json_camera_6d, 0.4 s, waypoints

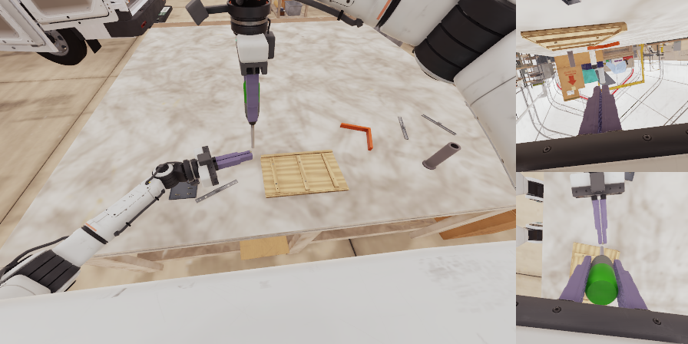R -17 -157 439, -1 57 82, -14 -82 56, 38. L -33 -56 580, 93 -26 26, -37 -77 53, 2. Base. Camera 565, 0 -57 -82
{"right": {"position": [-0.017, -0.157, 0.439], "rotation": [-0.990, 0.112, -0.089, -0.143, -0.816, 0.561], "gripper": 0.038}, "left": {"position": [-0.033, -0.056, 0.580], "rotation": [-0.061, 0.585, 0.809, -0.366, -0.767, 0.527], "gripper": 0.002}, "base": [0.000, 0.000, 0.000]}

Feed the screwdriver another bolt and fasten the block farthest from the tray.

{"right": {"position": [-0.016, -0.158, 0.438], "rotation": [-0.990, 0.112, -0.089, -0.143, -0.816, 0.560], "gripper": 0.028}, "left": {"position": [-0.027, -0.061, 0.572], "rotation": [-0.065, 0.584, 0.809, -0.367, -0.768, 0.525], "gripper": 0.005}, "base": [0.000, 0.000, 0.000]}
